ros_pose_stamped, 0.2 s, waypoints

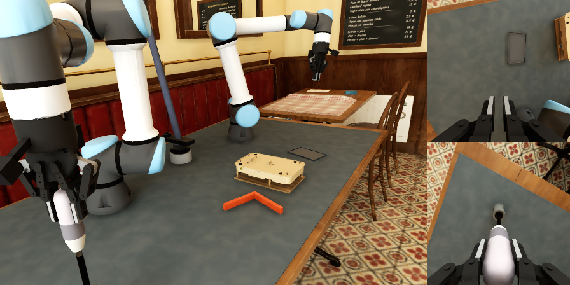R 476 -720 1033, -1 0 -100, -89 -45 1, 33. L 428 539 1092, -1 -26 -97, -29 -93 25, 11. Camera 913 -887 1257, -59 74 -32, 79 61 -6
right_pose: {position: {x: 0.4761, y: -0.7203, z: 1.0334}, orientation: {x: 0.851, y: -0.524, z: -0.005, w: 0.001}}
right_gripper: {position: 0.0332}
left_pose: {position: {x: 0.4280, y: 0.5386, z: 1.0921}, orientation: {x: 0.981, y: -0.143, z: 0.016, w: 0.129}}
left_gripper: {position: 0.0111}

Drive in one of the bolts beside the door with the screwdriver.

right_pose: {position: {x: 0.4710, y: -0.6978, z: 1.0615}, orientation: {x: 0.851, y: -0.525, z: -0.007, w: 0.000}}
right_gripper: {position: 0.0234}
left_pose: {position: {x: 0.4280, y: 0.5385, z: 1.0921}, orientation: {x: 0.981, y: -0.143, z: 0.016, w: 0.129}}
